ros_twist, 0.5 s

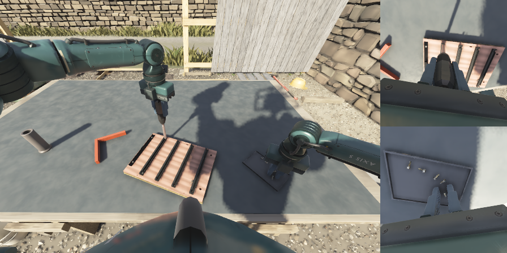R 380 -310 18, -1 0 -100, -47 -88 0, 16. L 550 112 175, 0 0 -100, -46 -89 0, 30. Base. Head 0 43. Camera 112 0 504, 73 0 -68, 0 -100 0

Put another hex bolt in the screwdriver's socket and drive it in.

right_twist: {linear: {x: -0.033, y: 0.019, z: 0.043}, angular: {x: 0.00, y: 0.00, z: 0.00}}
right_gripper: {position: 0.016}
left_twist: {linear: {x: 0.000, y: 0.000, z: 0.000}, angular: {x: 0.00, y: 0.00, z: 0.00}}
left_gripper: {position: 0.000}
cmd_vel: {linear: {x: 0.000, y: 0.000}, angular: {z: 0.000}}
head: {pan: 0.00, tilt: 0.00}
